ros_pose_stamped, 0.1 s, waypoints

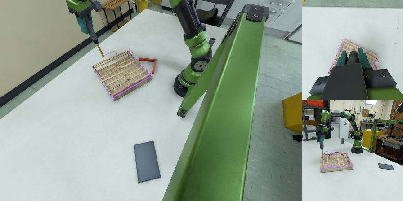R 560 114 260, 30 5 -95, 21 -98 1, 35. Camera 12 444 528, 23 -41 -88, -87 -49 0
pose: {position: {x: 0.5598, y: 0.1141, z: 0.2595}, orientation: {x: -0.982, y: -0.106, z: -0.155, w: 0.011}}
gripper: {position: 0.0349}

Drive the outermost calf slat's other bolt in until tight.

pose: {position: {x: 0.5848, y: 0.1712, z: 0.2439}, orientation: {x: -0.978, y: -0.134, z: -0.158, w: 0.017}}
gripper: {position: 0.0000}
